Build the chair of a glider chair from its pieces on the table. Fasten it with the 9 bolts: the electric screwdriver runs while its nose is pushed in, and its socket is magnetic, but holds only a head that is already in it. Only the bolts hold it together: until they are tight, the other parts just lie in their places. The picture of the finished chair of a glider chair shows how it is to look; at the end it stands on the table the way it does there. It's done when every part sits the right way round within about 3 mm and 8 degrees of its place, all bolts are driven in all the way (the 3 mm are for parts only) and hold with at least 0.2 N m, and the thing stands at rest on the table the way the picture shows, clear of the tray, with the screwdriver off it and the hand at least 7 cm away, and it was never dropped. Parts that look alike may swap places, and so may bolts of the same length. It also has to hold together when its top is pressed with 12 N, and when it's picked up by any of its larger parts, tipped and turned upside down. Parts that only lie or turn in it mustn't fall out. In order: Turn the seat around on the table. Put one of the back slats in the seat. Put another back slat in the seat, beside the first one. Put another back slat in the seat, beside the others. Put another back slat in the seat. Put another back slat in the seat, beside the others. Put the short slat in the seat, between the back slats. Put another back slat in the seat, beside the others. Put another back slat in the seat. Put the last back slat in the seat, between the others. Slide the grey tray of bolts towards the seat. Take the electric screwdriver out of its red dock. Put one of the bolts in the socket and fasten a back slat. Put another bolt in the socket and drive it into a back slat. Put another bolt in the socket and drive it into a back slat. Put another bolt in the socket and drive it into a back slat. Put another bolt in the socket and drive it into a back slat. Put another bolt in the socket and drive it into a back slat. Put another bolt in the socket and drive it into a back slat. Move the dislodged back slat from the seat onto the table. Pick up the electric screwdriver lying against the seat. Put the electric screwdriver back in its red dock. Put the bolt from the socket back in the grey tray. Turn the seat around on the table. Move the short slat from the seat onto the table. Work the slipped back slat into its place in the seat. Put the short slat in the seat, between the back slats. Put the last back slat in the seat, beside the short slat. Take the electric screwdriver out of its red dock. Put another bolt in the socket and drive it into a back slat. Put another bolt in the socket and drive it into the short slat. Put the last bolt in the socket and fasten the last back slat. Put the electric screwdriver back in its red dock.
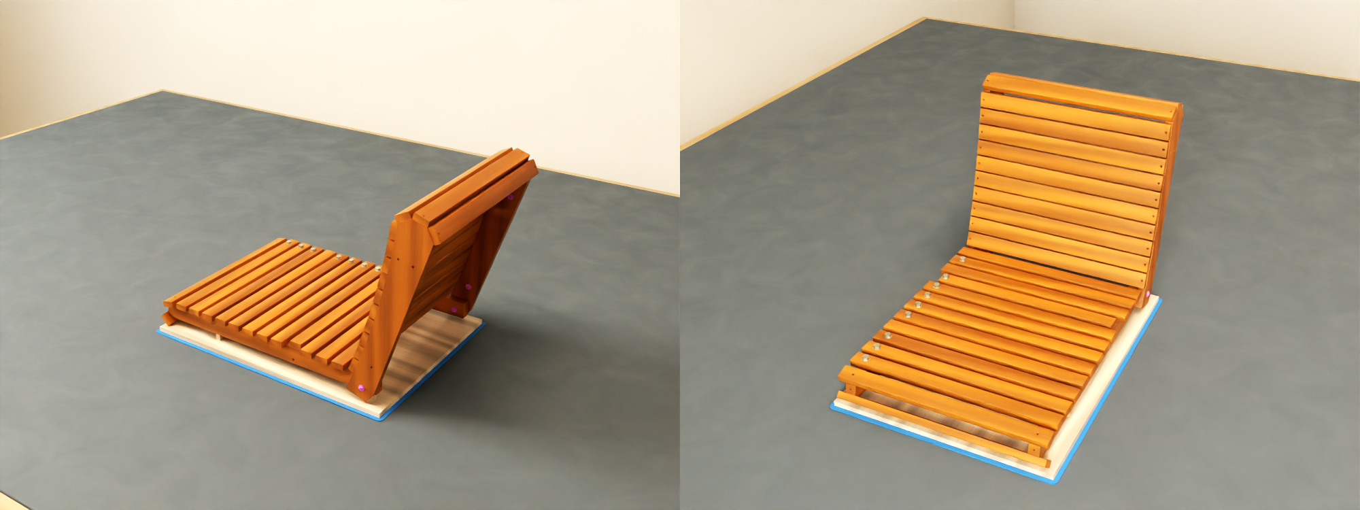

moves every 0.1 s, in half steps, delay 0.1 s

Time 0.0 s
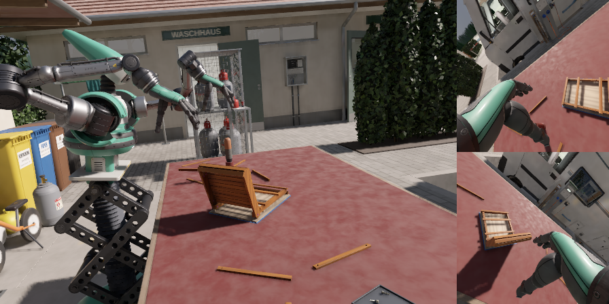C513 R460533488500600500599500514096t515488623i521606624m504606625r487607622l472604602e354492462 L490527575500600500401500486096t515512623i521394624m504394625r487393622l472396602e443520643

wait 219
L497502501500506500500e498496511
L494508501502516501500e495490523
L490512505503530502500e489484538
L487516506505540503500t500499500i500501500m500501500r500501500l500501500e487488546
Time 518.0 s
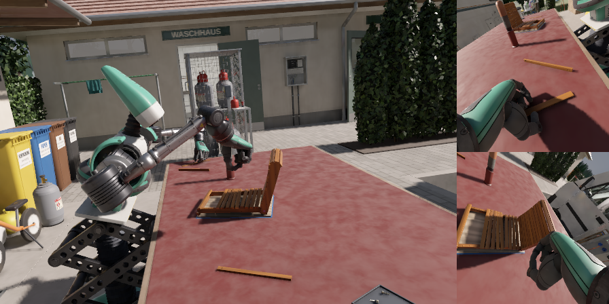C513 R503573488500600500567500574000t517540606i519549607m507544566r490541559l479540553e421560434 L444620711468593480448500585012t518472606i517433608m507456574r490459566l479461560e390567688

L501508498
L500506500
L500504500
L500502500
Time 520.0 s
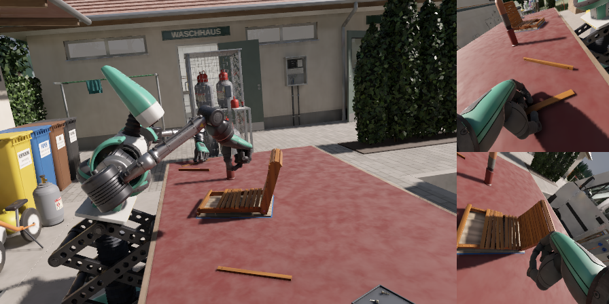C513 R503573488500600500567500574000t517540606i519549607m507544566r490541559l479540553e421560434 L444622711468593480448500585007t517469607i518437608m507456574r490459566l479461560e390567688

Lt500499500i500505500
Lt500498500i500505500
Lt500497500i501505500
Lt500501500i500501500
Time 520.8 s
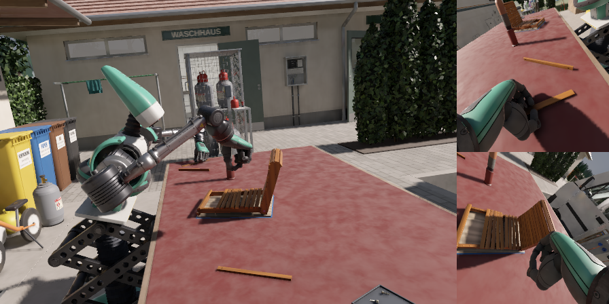C513 R503573488500600500567500574000t517540606i519549607m507544566r490541559l479540553e421560434 L444622711468593480448500585002t518467606i518443608m507456572r490459564l479461558e390567688

Li501504498m500500497r500500497l501499498
Lm500500497l501499498
Lm500500497r500499497l500499498
Ll500500498
Lm500500498
Ll500500499
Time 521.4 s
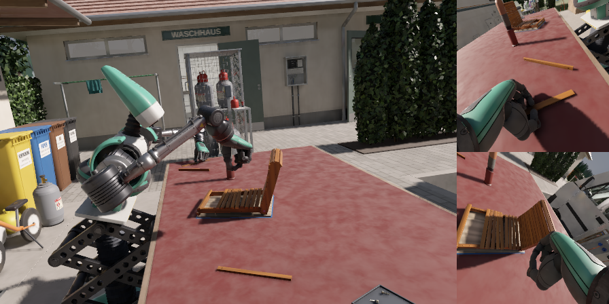C513 R503573488500600500567500574000t517540606i519549607m507544566r490541559l479540553e421560434 L444622711468593480448500585002t518467607i519443608m507456567r490459559l479460554e390567688

hold
L498498499
L499486497
L501468498
L503448488500498500500
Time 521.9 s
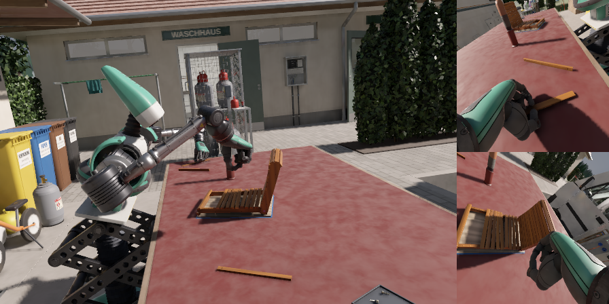C513 R503573488500600500567500574000t517540606i519549607m507544566r490541559l479540553e421560434 L444620711468593480448500585002t518466607i519443608m507456566r490459559l478460554e390567688

L505438470500496500500
L511436443500492500500
L518440421500488500500
L522448404500486500500
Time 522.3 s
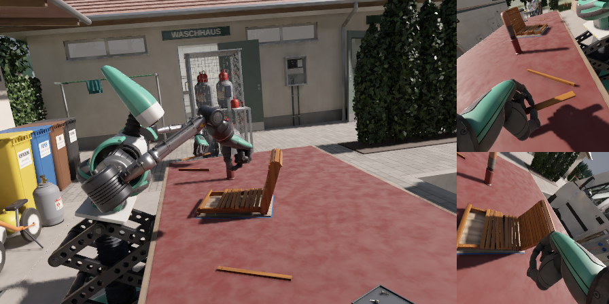C513 R503573488500600500567500574000t517540606i519549607m507544566r490541559l479540553e421560434 L446608703469593479445500583002t518466607i519443608m507456566r490459559l478460554e385564688

L522458397500486500500
L524466394500484500500
L524472394498484499500
L525476392499484497500
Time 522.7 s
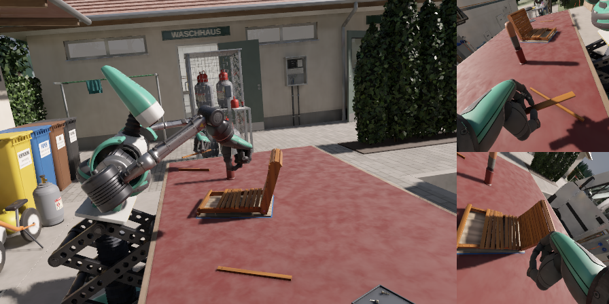C513 R503573488500600500567500574000t517540606i519549607m507544566r490541559l479540553e421560434 L451600683470593478437498577002t517466607i519443608m507456566r490459559l478460554e375559687

L525478389499484497500
L525482389499484497500e485500497
Re500500500 L525484389498484499500
L526486390499484497500
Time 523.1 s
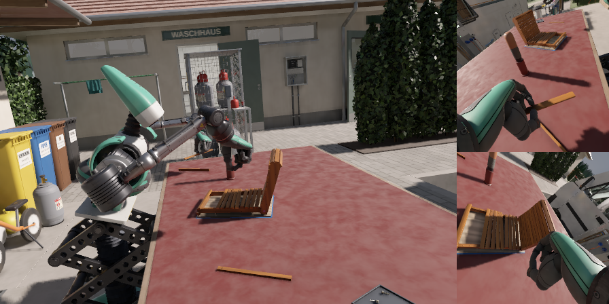C513 R503573488500600500567500574000t517540606i519549607m507544566r490541559l479540553e421560434 L456596661474593475429499570002t517466607i519443608m507456566r490459559l478460554e370557686

L526492388498484499500
L526486388498484499500
L523488388499484497500
L523490388501484498500
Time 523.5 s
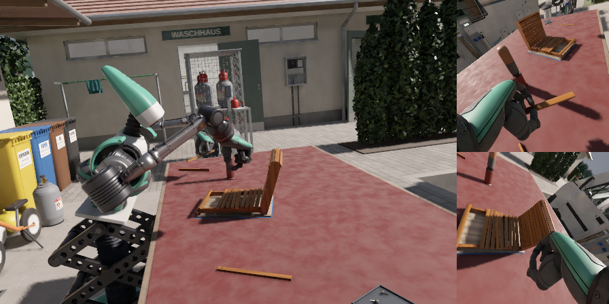C513 R503573488500600500567500574000t517540606i519549607m507544566r490541559l479540553e421560434 L461594639477593473422499562002t517466607i519443608m507456566r490459559l478460554e372559686

L526492388501484498500
L526494388498484499500
L525496389499484497500
L525496389499484497500
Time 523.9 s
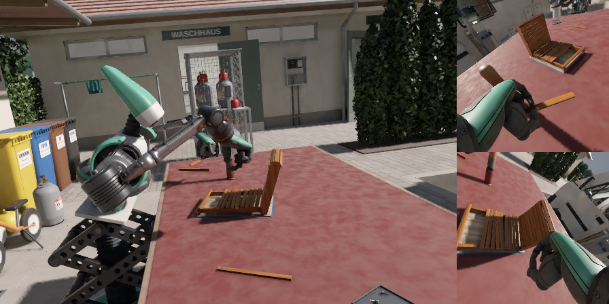C513 R503573488500600500567500574000t517540606i519549607m507544566r490541559l479540553e421560434 L466593614481594471415499552002t517466607i519443608m507456566r490459559l478460554e387563688

L525496389499484497500
L525498389499484497500t501498499
L525500389501484498500
L525502389500484500500
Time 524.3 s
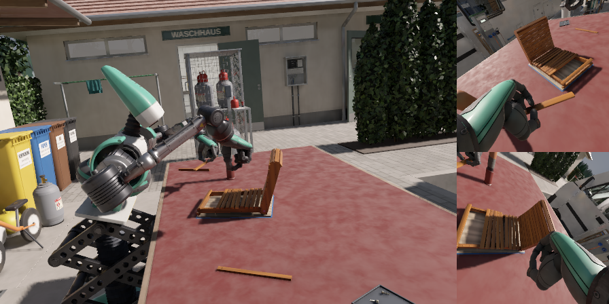C513 R503573488500600500567500574000t517540606i519549607m507544566r490541559l479540553e421560434 L470592594485594470410500544002t518467607i519443608m507456566r490459559l478460554e403568687

L526502390500484500500e627516445
L527504389501484498500
L526508388501484498500
L523512388501484498500
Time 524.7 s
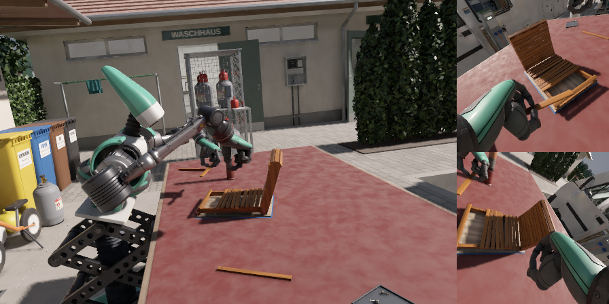C513 R503573488500600500567500574000t517540606i519549607m507544566r490541559l479540553e421560434 L476593572488594469406499535002t518467607i519443608m507456566r490459559l478460554e429572676

L523514391501484498500t499497499e594498404
L523518396501484498500
L521524402501486498500
L518532414501488498500t500497498
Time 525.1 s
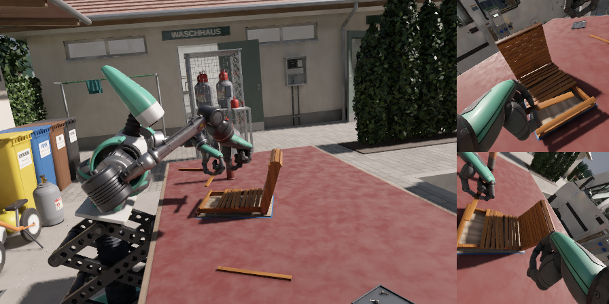C513 R503573488500600500567500574000t517540606i519549607m507544566r490541559l479540553e421560434 L480596551492594468403500525002t517467607i519443608m507456566r490459559l478460554e448572657

L517536427501488498500
L513540447e523510446
L509544465500494500500
L505540484
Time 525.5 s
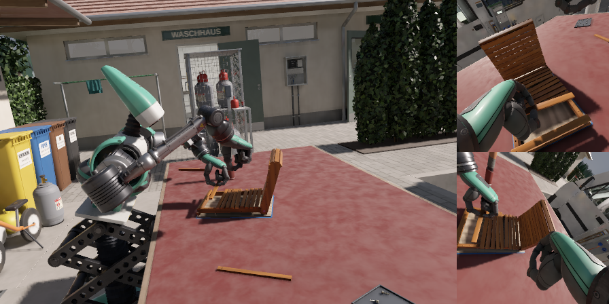C513 R503573488500600500567500574000t517540606i519549607m507544566r490541559l479540553e421560434 L483603537494595468402500519002t517467607i519443608m507456566r490459559l478460554e456574642

L502534494
L500520500
hold
hold
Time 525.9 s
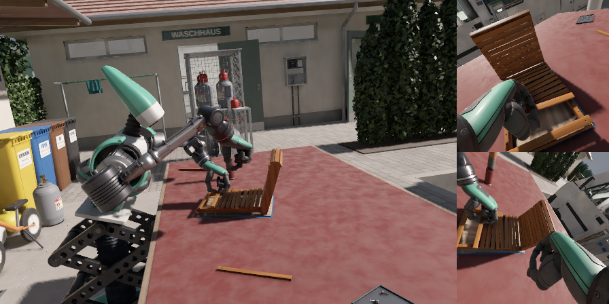C513 R503573488500600500567500574000t517540606i519549607m507544566r490541559l479540553e421560434 L484609536494595468402500517002t517467607i519443608m507456566r490459559l478460554e456577640

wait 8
Lt501497498
hold
hold
hold
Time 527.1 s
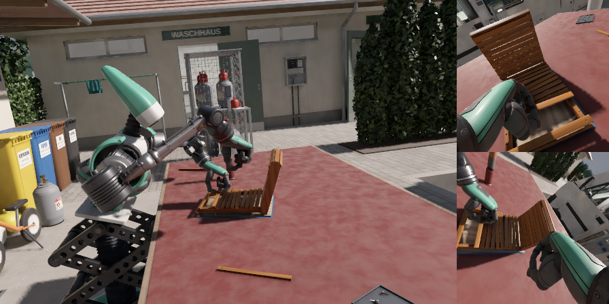C513 R503573488500600500567500574000t517540606i519549607m507544566r490541559l479540553e421560434 L484609536494595468402500517002t518467607i519443608m507456566r490459559l478460554e456577640

hold
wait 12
Lt499497498
hold
hold
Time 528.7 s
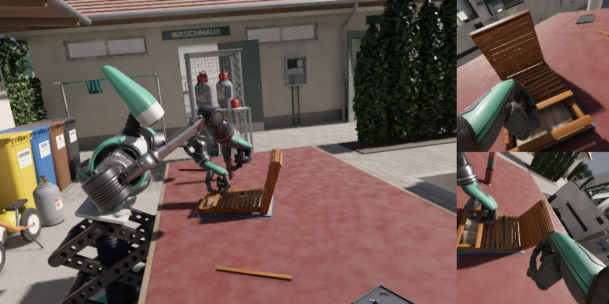C513 R503573488500600500567500574000t517540606i519549607m507544566r490541559l479540553e421560434 L484609536494595468402500517002t518467607i519443608m507456566r490459559l478460554e456577640

hold
hold
hold
L500502500497500501500
L499506502487498506500
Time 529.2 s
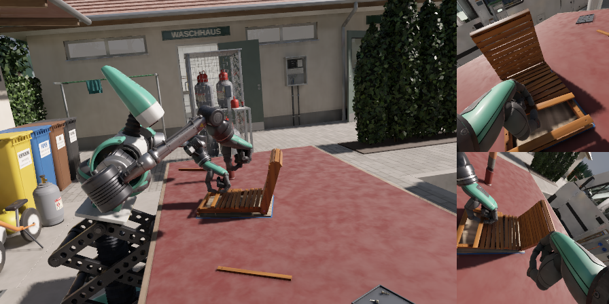C513 R503573488500600500567500574000t517540606i519549607m507544566r490541559l479540553e421560434 L484609536494595468402500517002t517467607i519443608m507456566r490459559l478460554e456577640

L498510503482496510500
L497510505
L499508502
L500508500
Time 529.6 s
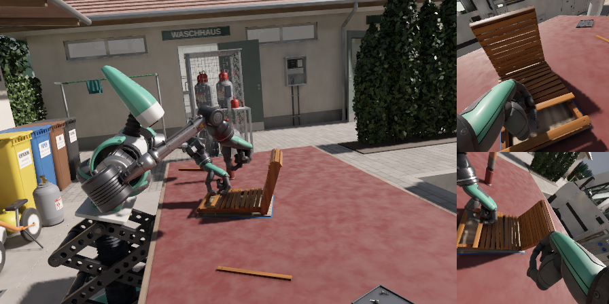C513 R503573488500600500567500574000t517540606i519549607m507544566r490541559l479540553e421560434 L483610536491591460401497516002t517467607i519443608m507456566r490459559l478460554e454581643

L500508500t501497498
hold
L500502500
hold
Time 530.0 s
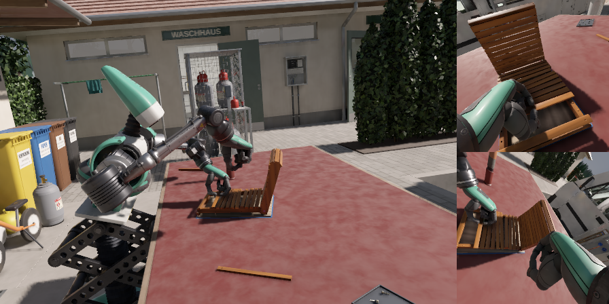C513 R503573488500600500567500574000t517540606i519549607m507544566r490541559l479540553e421560434 L483612536491591460401497516002t518467607i519443608m507456566r490459559l478460554e454582644

hold
L498500499
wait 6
Lt499497498
hold
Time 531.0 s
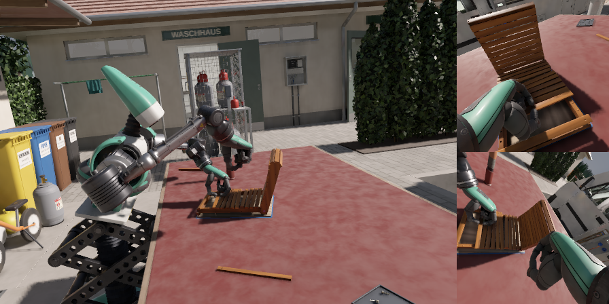C513 R503573488500600500567500574000t517540606i519549607m507544566r490541559l479540553e421560434 L483612536491591460401497516002t518467607i519443608m507456566r490459559l478460554e454582643

hold
hold
hold
hold
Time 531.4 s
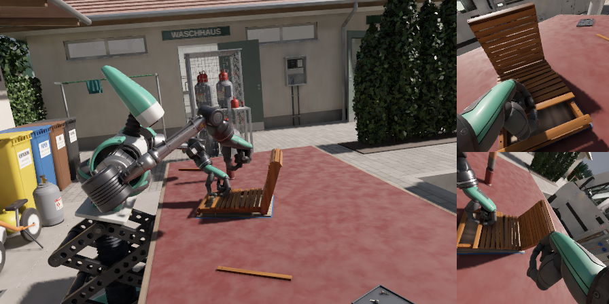C513 R503573488500600500567500574000t517540606i519549607m507544566r490541559l479540553e421560434 L483612536491591460401497516002t517467607i519443608m507456566r490459559l478460554e454582643

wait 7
Lt501497499
L500498500503504499500
L502498501501506498500
L502496501500506500500t500497498
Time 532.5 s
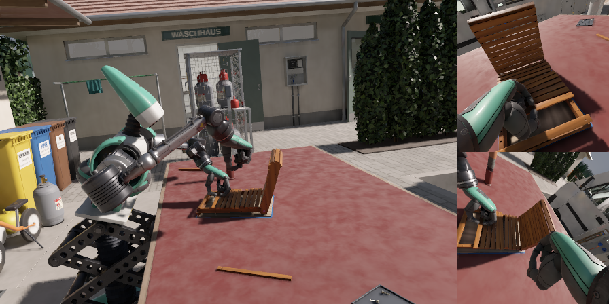C513 R503573488500600500567500574000t517540606i519549607m507544566r490541559l479540553e421560434 L483612536491592461401497517002t518467607i519443608m507456566r490459559l478460554e454582643

L500498500500506500500
L500500500
L500502500503502499500
hold
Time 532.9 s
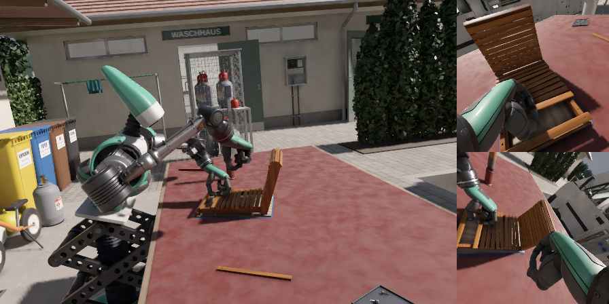C513 R503573488500600500567500574000t517540606i519549607m507544566r490541559l479540553e421560434 L483612536489592462402497521002t518467607i519443608m507456566r490459559l478460554e454581644

L498498499503500499500
hold
hold
hold
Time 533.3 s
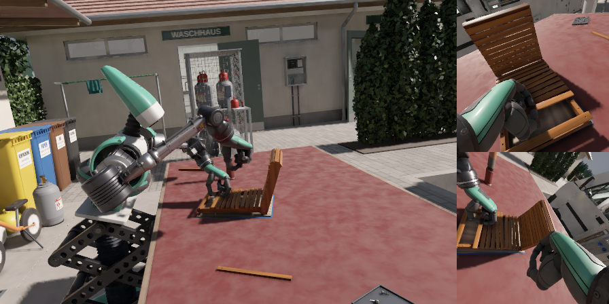C513 R503573488500600500567500574000t517540606i519549607m507544566r490541559l479540553e421560434 L483612536490592463402497521002t518467607i519443608m507456566r490459559l478460554e454581643

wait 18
Lt500499499i500501499
Lt500501500i500499500
hold
Lt500503500i500498500
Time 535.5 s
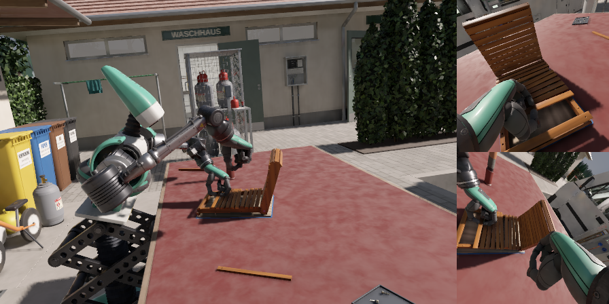C513 R503573488500600500567500574000t517540606i519549607m507544566r490541559l479540553e421560434 L483612536490592463402497521003t518467607i519443608m507456566r490459559l478460554e454581643

Lt500502500i499496500m500500503r500500502l500500502
Lt499500500i499496500m500500505r500502503l501502503
Lt500499500m500500506r500502504
Lm499500505r500502503l501501503
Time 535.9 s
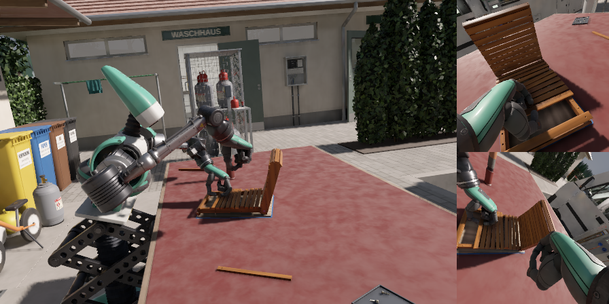C513 R503573488500600500567500574000t517540606i519549607m507544566r490541559l479540553e421560434 L483612536490592463402497521006t518469607i518439608m507456570r490460561l479461556e454581643

Lm499500502r500500502l500500502
Lm500500502r500500502
Ll500500501
Lr500500502l500500501
Lr500499501l500500501
Lr500499501
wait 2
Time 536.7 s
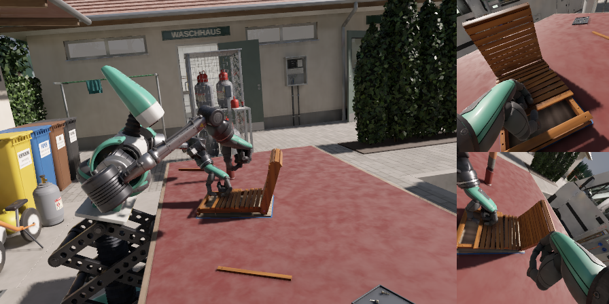C513 R503573488500600500567500574000t517540606i519549607m507544566r490541559l479540553e421560434 L483612536490592463402497521006t518468607i518438608m507456574r490460566l479461559e454581643

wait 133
L500488500
L500472500e506480499
L499450504
L499432509500502500500
L499418521501506498500
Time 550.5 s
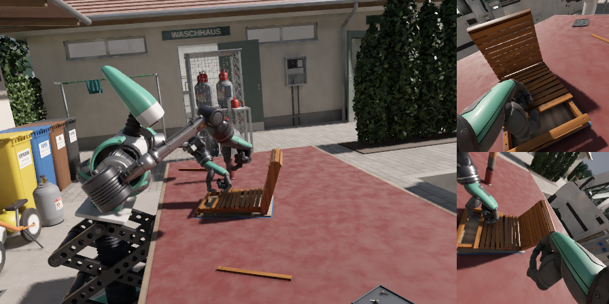C513 R503573488500600500567500574000t517540606i519549607m507544566r490541559l479540553e421560434 L483607536490592463402497520006t518468607i518438608m507456574r490460566l479461559e455578643

L499408535501508498500
L498406551501510498500e486454536
L498408561503512499500
L496416572504514498500
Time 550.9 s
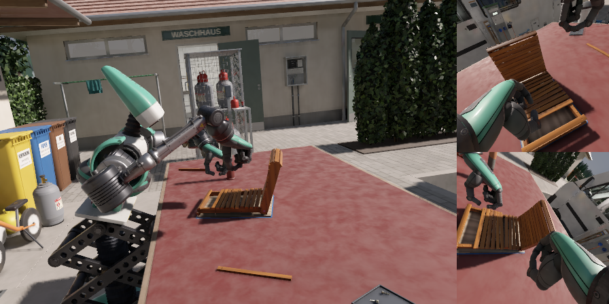C513 R503573488500600500567500574000t517540606i519549607m507544566r490541559l479540553e421560434 L483590543489593464403498525006t518468607i518438608m507456574r490460566l479461559e454570648

L496424579504516498500
L496432586502518497500
L496436590502520497500t500501500i500499500
L495444595505520496500t499505500i499495499
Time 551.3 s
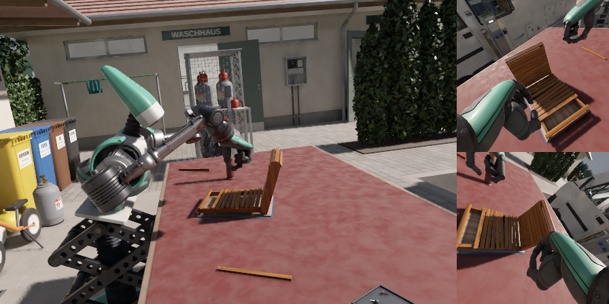C513 R503573488500600500567500574000t517540606i519549607m507544566r490541559l479540553e421560434 L483574558487594467406500535006t518468607i518438608m507456574r490460566l479461559e448565659

L498450599505522496500
L498458602505522496500i500497500e447496551
L498466606504522498500t500501500
L496472608505522496500
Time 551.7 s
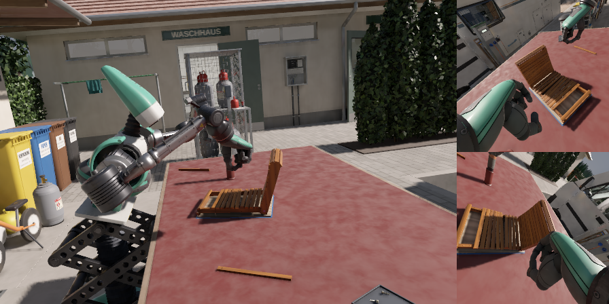C513 R503573488500600500567500574000t517540606i519549607m507544566r490541559l479540553e421560434 L482564577486595472412502548013t517473607i517434607m507456574r490460566l479461559e438564669

L496478608505522496500
L496484608505522496500
L497490610504522498500
L497498610505524496500e449504527
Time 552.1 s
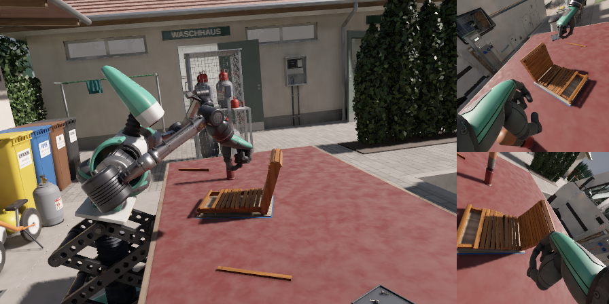C513 R503573488500600500567500574000t517540606i519549607m507544566r490541559l479540553e421560434 L481559599485596477420503561013t517473607i518434608m507456574r490460566l479461559e427566677

L498504609505522496500
L496508608505522496500
L495514607505522496500
L494520608505522496500
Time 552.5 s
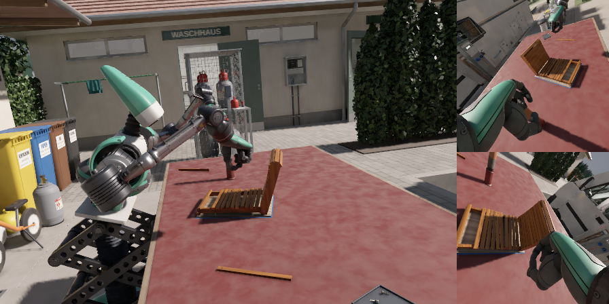C513 R503573488500600500567500574000t517540606i519549607m507544566r490541559l479540553e421560434 L480560621485597481431503572013t517473607i518434608m507456574r490460566l479461559e417567682

L495526607505522496500
L493530605505522496500
L494536604505522496500e473498509
L495542602507522497500
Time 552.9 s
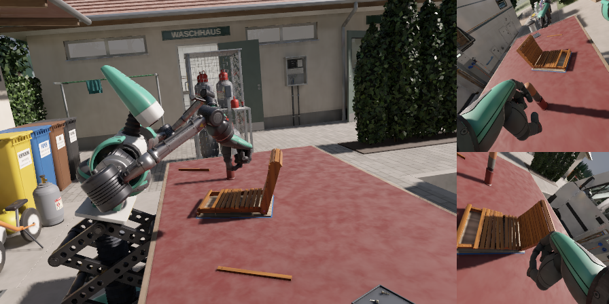C513 R503573488500600500567500574000t517540606i519549607m507544566r490541559l479540553e421560434 L479565643486598486443503582013t517473607i518434608m507456574r490460566l479461559e410568685

L498546599507520497500
L498554594505520496500
L497560589505518496500
L495566585505518496500
